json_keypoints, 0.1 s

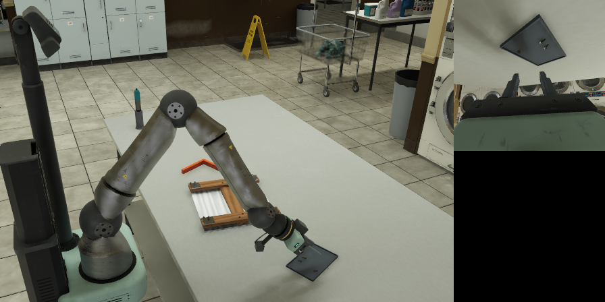R 604 -219 74, 73 -13 -67, 18 98 0, 43. Base. Camera -37 -1059 919, 35 82 -45, 92 -39 0
{"arm": {"points": [516.6, -203.6, 155.0, 598.4, -250.3, 74.3, 609.7, -188.3, 74.4]}, "base": [0.0, 0.0, 0.000]}

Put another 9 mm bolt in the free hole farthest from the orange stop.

{"arm": {"points": [507.3, -222.6, 128.3, 596.8, -263.5, 53.4, 603.9, -204.1, 53.3]}}
